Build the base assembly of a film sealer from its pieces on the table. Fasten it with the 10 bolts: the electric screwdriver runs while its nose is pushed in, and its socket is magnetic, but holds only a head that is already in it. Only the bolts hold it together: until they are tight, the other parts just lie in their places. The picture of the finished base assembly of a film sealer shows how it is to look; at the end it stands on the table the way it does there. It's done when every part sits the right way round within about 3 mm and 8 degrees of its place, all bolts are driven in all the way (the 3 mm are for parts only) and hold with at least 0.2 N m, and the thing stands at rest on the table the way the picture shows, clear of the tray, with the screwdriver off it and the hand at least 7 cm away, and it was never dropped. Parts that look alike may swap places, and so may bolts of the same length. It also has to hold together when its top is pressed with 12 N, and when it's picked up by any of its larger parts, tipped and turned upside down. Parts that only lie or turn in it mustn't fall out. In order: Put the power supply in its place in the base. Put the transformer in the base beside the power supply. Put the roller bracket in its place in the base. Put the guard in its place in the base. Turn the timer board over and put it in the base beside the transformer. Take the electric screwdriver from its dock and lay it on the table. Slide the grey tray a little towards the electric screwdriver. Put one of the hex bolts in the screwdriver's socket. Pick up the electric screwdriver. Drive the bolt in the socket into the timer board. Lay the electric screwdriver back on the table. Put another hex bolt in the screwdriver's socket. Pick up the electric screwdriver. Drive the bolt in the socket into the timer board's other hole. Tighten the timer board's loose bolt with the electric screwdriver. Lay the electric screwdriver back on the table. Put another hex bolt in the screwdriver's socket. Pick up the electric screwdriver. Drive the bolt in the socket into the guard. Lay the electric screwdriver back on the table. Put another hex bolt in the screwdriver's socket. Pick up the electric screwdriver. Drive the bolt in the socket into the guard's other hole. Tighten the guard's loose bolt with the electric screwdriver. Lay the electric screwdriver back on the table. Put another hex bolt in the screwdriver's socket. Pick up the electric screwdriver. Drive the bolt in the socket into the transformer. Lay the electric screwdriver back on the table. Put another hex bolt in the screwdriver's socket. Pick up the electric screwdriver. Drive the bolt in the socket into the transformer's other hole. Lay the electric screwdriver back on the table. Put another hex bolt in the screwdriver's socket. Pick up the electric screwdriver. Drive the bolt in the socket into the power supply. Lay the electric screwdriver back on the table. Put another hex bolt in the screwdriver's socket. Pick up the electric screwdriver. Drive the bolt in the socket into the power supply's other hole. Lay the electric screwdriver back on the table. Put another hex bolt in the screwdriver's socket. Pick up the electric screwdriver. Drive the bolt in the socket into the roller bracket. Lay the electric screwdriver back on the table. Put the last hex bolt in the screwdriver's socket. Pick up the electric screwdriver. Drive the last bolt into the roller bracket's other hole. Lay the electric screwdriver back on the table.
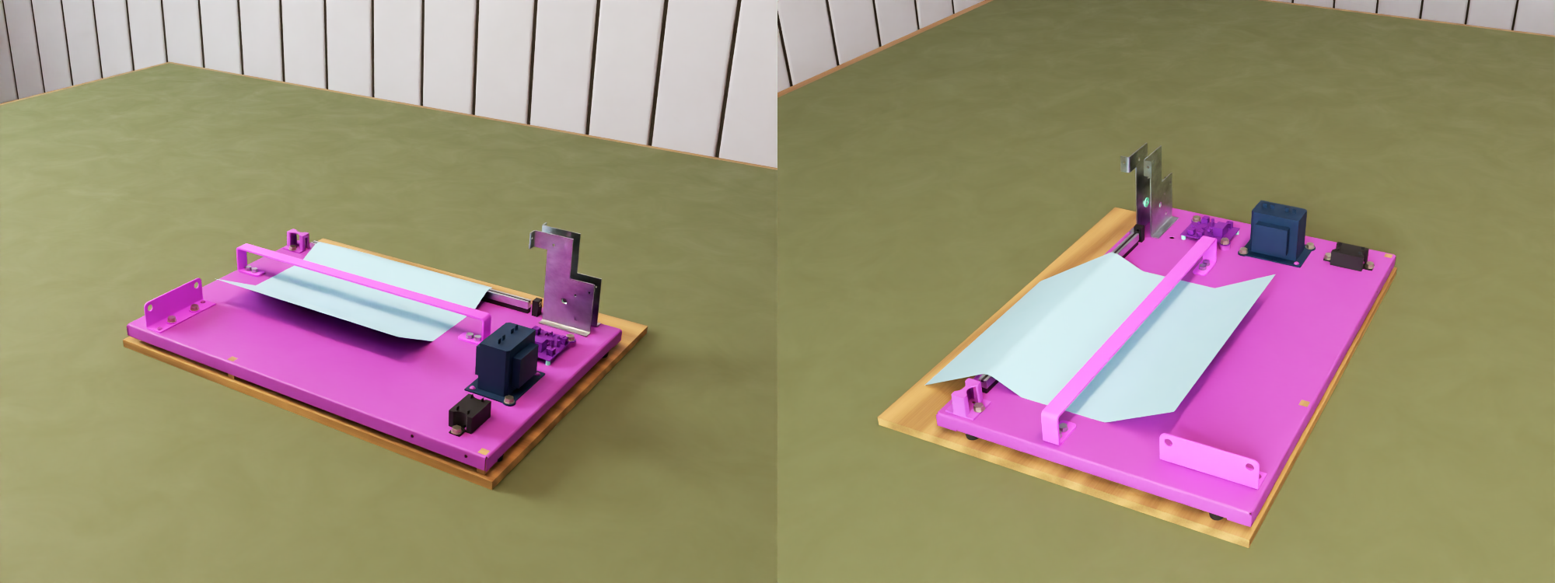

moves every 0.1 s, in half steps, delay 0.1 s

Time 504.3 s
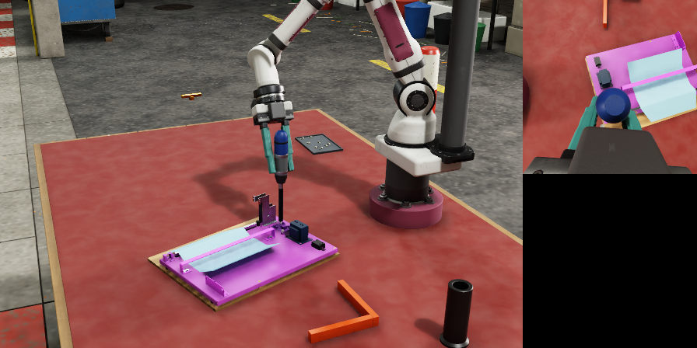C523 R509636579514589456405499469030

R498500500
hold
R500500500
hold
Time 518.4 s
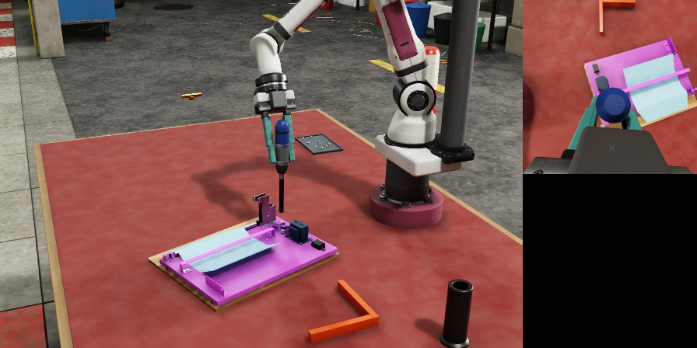C523 R510628575510589455403499476030

R502508470498520500500
R501512478500514500500
R500512488500508500500
R499510496
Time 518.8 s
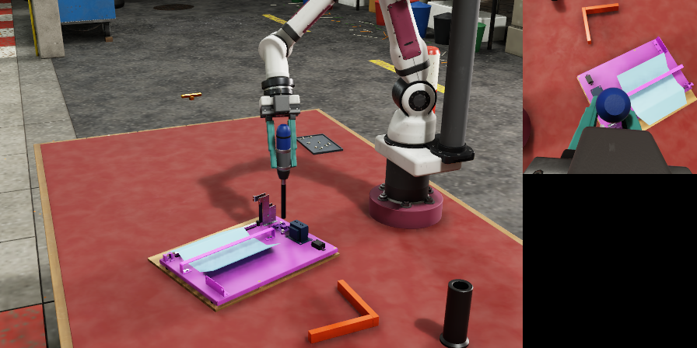C523 R510630569505589454401499489030

R500506500
R500502500
hold
hold
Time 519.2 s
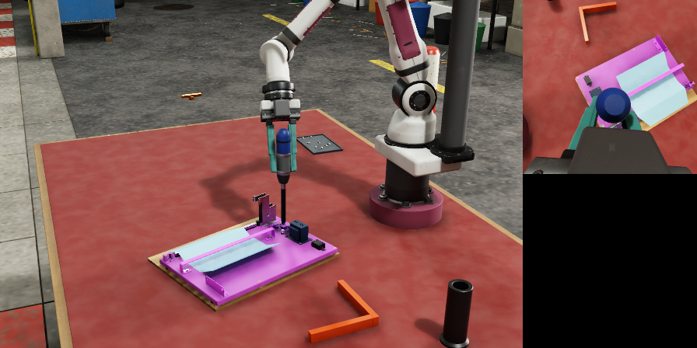C523 R510631569504589454401499490030

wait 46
R500500500
R500506502
R500510502
R500514502
R500514502
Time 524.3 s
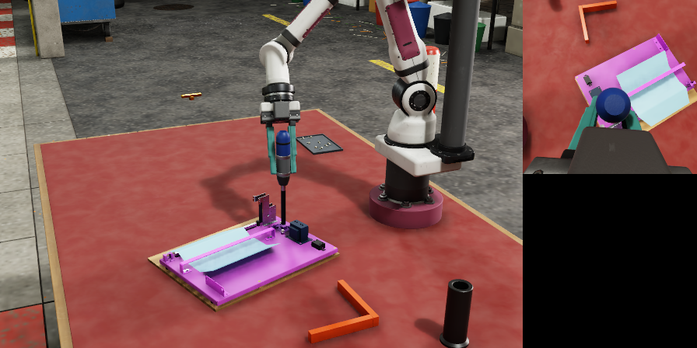C523 R510633569504589454401499490030

R500510502
R498506502
hold
hold
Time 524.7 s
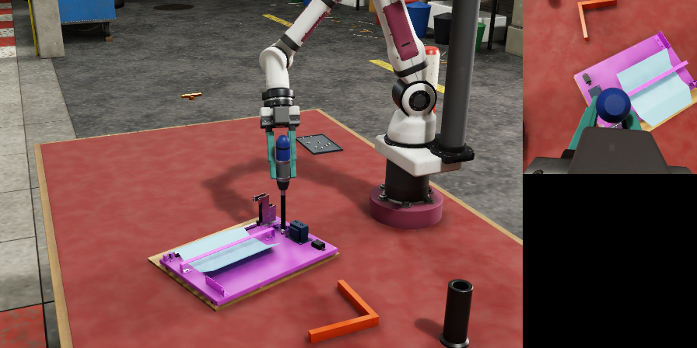C523 R510635569504589454401499490030

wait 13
R500500498
hold
hold
hold
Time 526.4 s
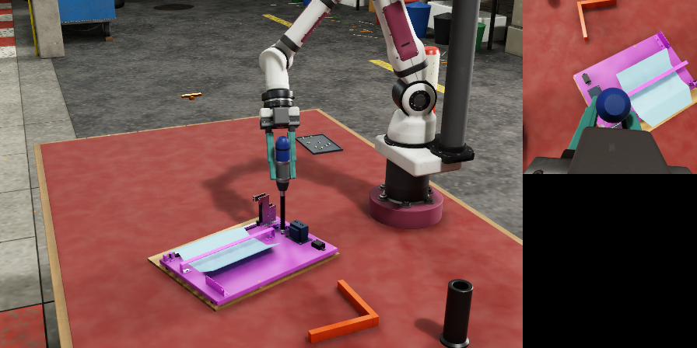C523 R510635569504589454401499490030

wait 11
R500502500
R500506500
R500506500
R500504502
R500506502
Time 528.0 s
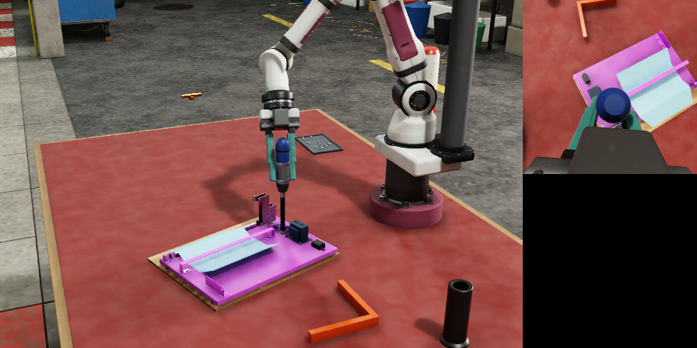C523 R510636569504589454401499490030

hold
hold
R500506500
hold
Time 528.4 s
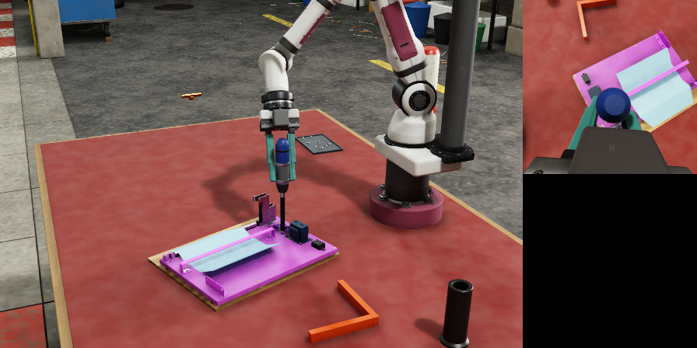C523 R510636569504588453401499490030

R498506500
R500506500
hold
hold
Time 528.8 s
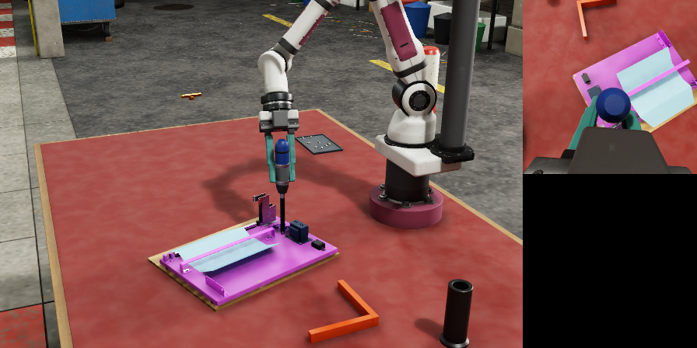C523 R510637569504588454401500490030

R502506500
hold
hold
R500506500
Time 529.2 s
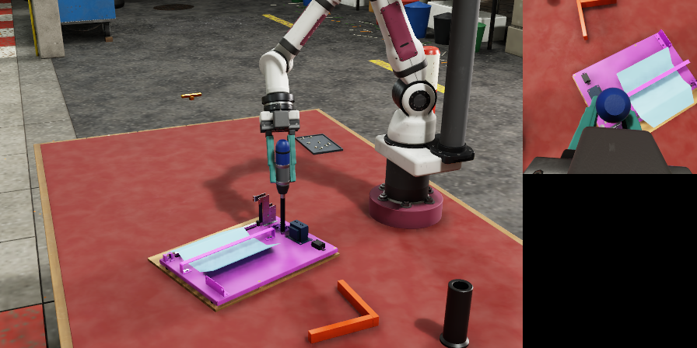C523 R510637569504588453401499490030

hold
R500506500
hold
R500506500
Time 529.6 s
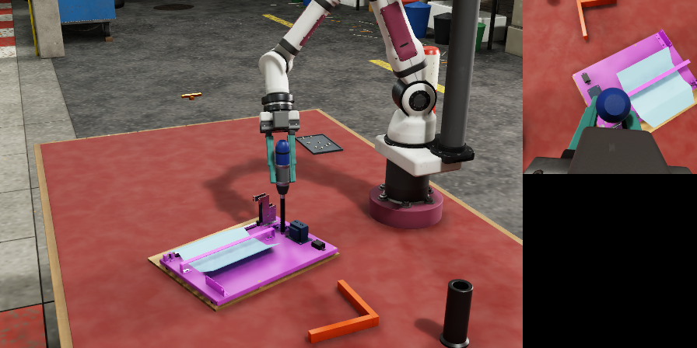C523 R510637569504588454401499490030

hold
R500506500
hold
hold
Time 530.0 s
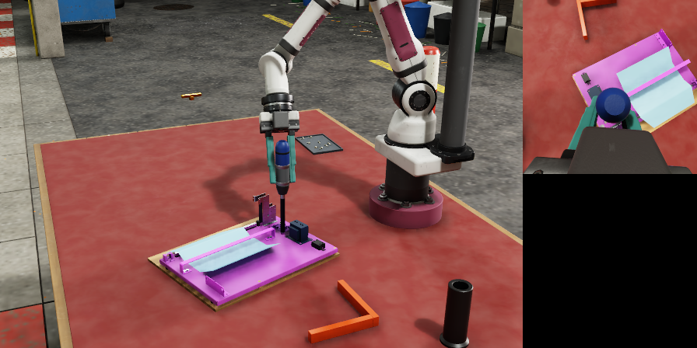C523 R510638569504588454401500490030

hold
R500506500
hold
hold
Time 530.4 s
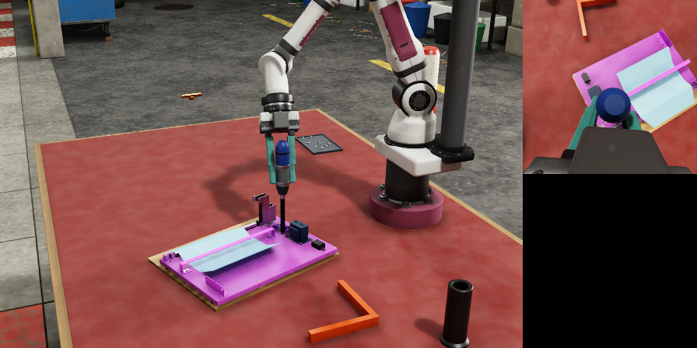C523 R510638569504588454401500490030

hold
hold
hold
hold
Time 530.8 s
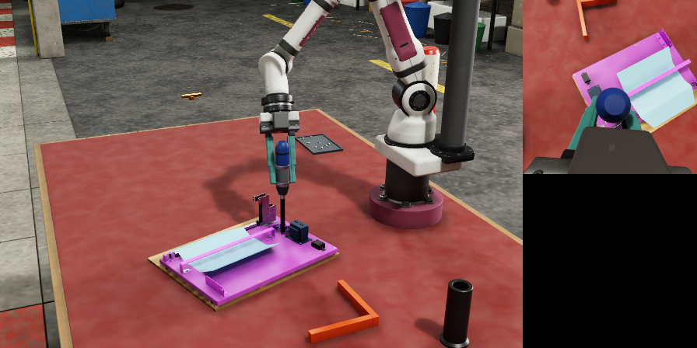C523 R510638569504588454401500490030

hold
hold
hold
hold
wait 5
